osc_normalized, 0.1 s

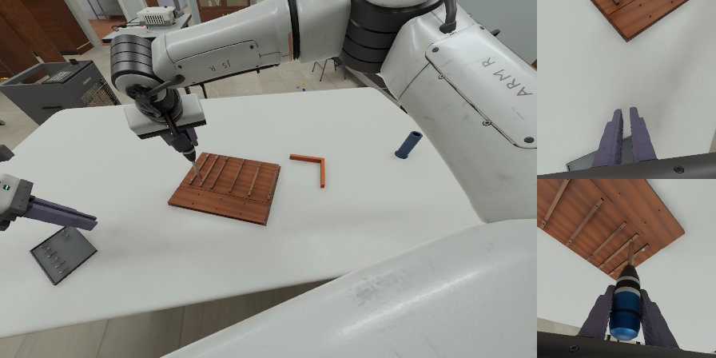R 584 54 179, 53 4 -85, -8 100 0, 37. L 495 335 68, -3 -41 -91, -89 -41 22, 12. Base. Head -20 50. Camera 143 -26 490, 60 -22 -77, -34 -94 0

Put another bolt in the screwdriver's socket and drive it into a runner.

[0.000, 0.000, 0.000, 0.000, 0.000, 0.000, 0.57, 0.013, 0.095, -0.011, 0.092, 0.005, 0.052, 0.81, 0.000, 0.000, 0.000, 0.000, 0.000]
